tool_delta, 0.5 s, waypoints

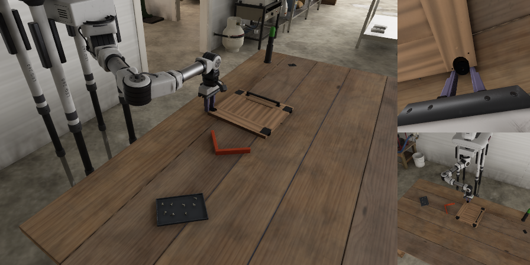R 51 654 1061, 0 100 0, -62 0 -79, 30. Base. Camera 672, 0 60 80, 100 0 0

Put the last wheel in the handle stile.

R502500501500500500515 B500500500
